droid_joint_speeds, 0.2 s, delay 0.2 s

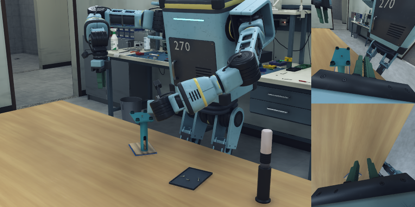R joints 109 62 -112 122 87 -76 -60, 366 -289 231, 0 0 -100, -86 -50 0, 24. L joints 78 33 -97 71 -25 90 -114, 371 106 213, -70 -68 -22, -70 72 -1, 6. Torso joints 511. Base. Camera 1469 1200 650, -67 -69 -27, -72 70 -1

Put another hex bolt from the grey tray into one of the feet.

[0.00, 0.00, 0.00, 0.00, 0.00, 0.00, 0.00, 0.78, -0.06, -0.09, 0.01, -0.10, 0.01, -0.02, -0.07, 1.00, -0.001, 0.000, 0.000, 0.00]
